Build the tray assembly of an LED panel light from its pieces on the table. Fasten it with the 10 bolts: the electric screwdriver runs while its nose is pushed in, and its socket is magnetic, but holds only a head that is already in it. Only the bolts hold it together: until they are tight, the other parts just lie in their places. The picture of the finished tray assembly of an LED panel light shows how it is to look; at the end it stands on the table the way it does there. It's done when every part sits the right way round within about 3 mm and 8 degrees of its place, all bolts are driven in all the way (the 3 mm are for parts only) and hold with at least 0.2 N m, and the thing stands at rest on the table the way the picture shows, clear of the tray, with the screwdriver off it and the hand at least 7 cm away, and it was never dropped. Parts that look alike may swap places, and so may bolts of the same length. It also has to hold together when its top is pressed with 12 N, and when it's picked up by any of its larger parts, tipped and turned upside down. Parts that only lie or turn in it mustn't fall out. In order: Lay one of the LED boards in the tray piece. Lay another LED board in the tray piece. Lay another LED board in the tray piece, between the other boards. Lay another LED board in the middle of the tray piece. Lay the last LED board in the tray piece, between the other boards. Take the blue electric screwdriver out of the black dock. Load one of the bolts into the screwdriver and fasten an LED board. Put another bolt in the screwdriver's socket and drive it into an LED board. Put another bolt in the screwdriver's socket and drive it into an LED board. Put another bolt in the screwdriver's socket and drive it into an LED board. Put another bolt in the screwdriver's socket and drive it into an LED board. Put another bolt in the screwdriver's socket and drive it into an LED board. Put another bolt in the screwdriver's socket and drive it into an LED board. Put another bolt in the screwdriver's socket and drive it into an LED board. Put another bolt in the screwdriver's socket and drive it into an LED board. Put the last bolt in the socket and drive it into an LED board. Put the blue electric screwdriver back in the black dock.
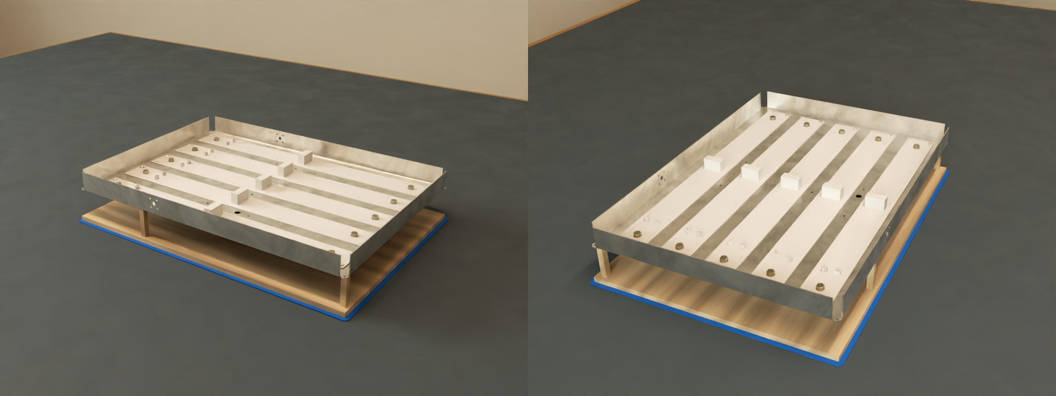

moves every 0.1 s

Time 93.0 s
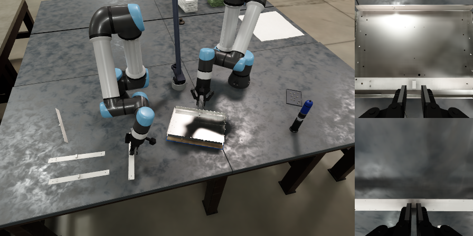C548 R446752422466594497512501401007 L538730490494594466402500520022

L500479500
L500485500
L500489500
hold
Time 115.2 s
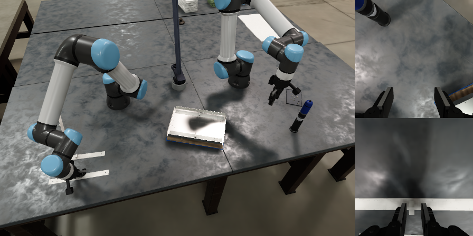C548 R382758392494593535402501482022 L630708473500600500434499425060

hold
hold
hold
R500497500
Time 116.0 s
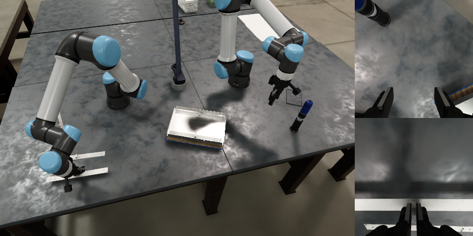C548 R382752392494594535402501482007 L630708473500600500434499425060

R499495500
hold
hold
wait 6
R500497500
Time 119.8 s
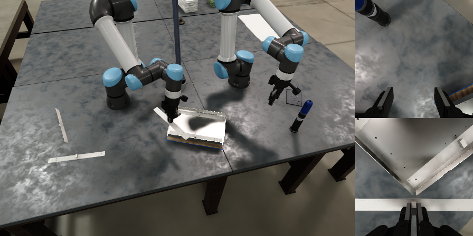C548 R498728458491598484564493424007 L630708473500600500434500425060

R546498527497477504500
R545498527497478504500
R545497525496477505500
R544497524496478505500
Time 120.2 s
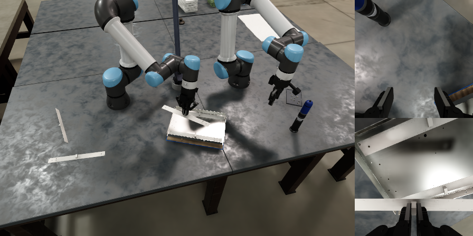C548 R518727470490596475587496451007 L630708473500600500434500425060

R539498522497481505500
R532498518498484504500
R524499513498488503500
R517499508499492502500
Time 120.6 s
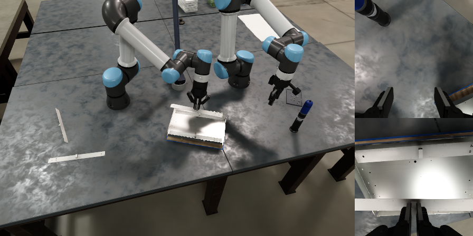C548 R532726478490594469597501474007 L630708473500600500434500425060

R512500506499495502500
R507500504499497501500
R503500502
hold
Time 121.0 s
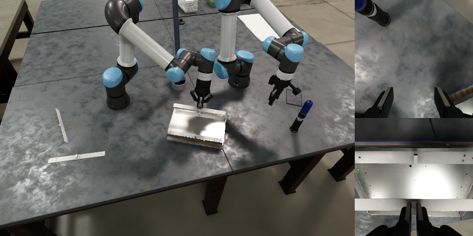C548 R536726480490594467598503479007 L630708473500600500434499425060

hold
hold
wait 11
R500504500
R501511500
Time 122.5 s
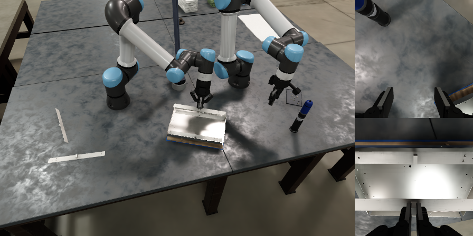C548 R536726480490594467598503479007 L630708473500600500434499425060

R501521500
R501530501500500499500
R501533501
R501531501499499499500
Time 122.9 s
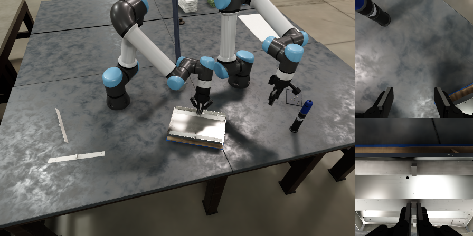C548 R536740480491594467598502479007 L630708473500600500434499425060

R501524501
R500517500
R500512500
R500508500
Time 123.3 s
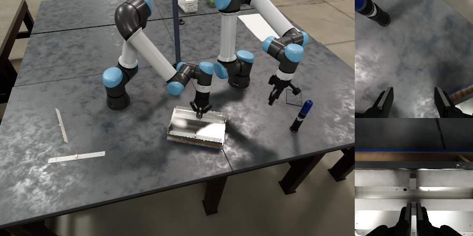C548 R537747480491594466598502480007 L630708473500600500434499425060

R500506500
R500504500
hold
hold
R500500500
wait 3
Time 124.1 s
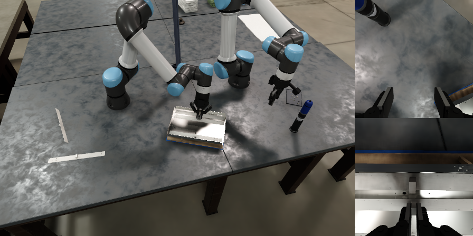C548 R537748480492594466598502480007 L630708473500600500434499425060

R500501500500501500500
R499504501
R499505501
hold
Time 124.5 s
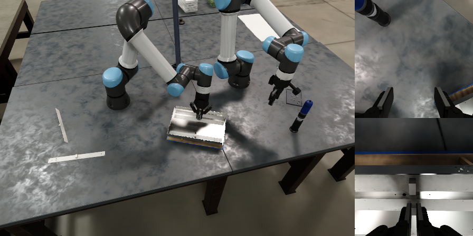C548 R536749480492594466598501479007 L630708473500600500434499425060

hold
R499504500
hold
hold
hold
hold
R498504500
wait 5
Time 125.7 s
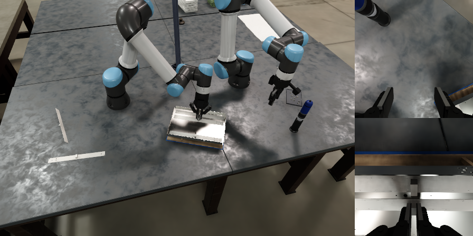C548 R536749480492594466598501479007 L630708473500600500434499425060

R500502500500501500515
hold
hold
hold
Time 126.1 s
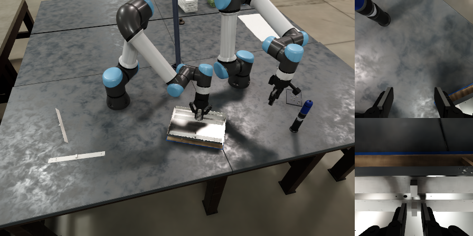C548 R536750480491594466598501478022 L630708473500600500434499425060

R500499500
R499494500
R499486500
R500475500
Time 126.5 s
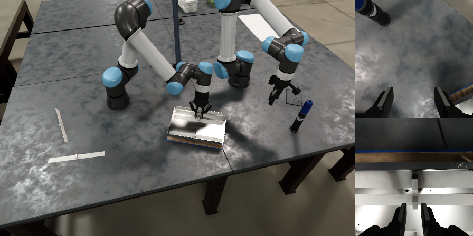C548 R536745480491594466598501478022 L630708473499600500434499425060

R501468500
R501465500
R501466500
R500472500
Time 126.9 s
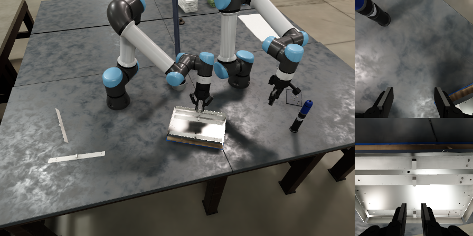C548 R536732480492594466598501478022 L630708473499600500434499425060

R500479500
R500485500
R501490500
hold
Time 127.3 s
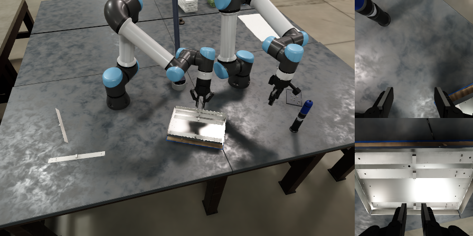C548 R536725480491594466598501478022 L630708473499600500434499425060

R500499500
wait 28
R496500498501502499500
R489500495501505498500
R480501491502509497500
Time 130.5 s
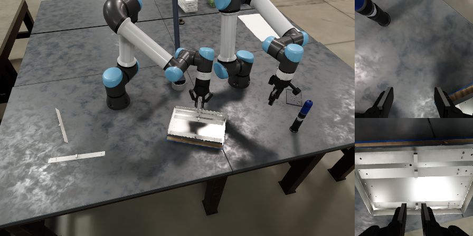C548 R535725480491594467597500476022 L630708473499600500434499425060

R471502487503514496500
R462501483503518494500
R456500480504521494500
R452500478504523494500
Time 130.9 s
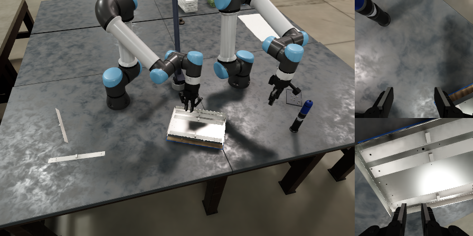C548 R521725474492596473589495454022 L630708473499600500434499425060

R452500479504523495500
R451500479504523495500
R451501479504523496500
R451501480504523497500
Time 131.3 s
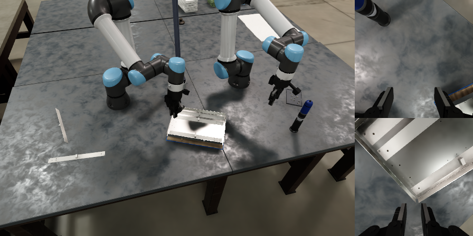C548 R497726463493598483564491423022 L630708473499600500434499425060

R451500479505524497500
R451501480505524498500
R451501480504524499500
R452501480504524499500
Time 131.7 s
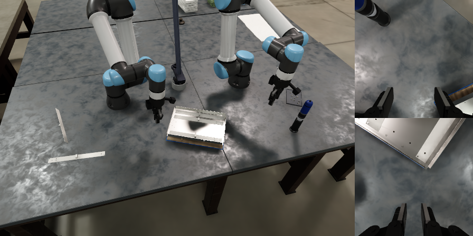C548 R475726455493599492532495405022 L630708473499600500434499425060

R452502480504524499500
R452502479504523500500
R452501478504523501500
R452500478505524502500
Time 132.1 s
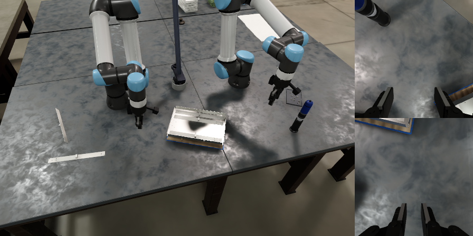C548 R454727446494600501496501400022 L630708473499600500434499425060

R451500478505524502500
R450500478505524502500
R451499479504523503500
R451499478504524504500
